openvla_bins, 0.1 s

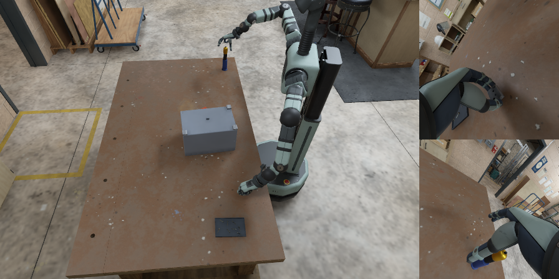R 112 -677 1917, -20 73 65, -88 -42 21, 81, tips 13 -11 103, 20 89 104, 5 89 105, -8 34 56. L 188 280 1386, 1 66 75, 100 -8 6, 27, tips 12 -17 105, 20 -57 106, 5 -57 105, -9 -35 48. Base. Camera 1251, 0 -67 -75

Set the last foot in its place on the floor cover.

128 129 128 125 129 128 255 128 131 129 128 126 129 128 126 128 128 128 127 127 123 127 132 129 125 37 128 128 128 128 128 128 128 128 128 128 128 128 128 128 128
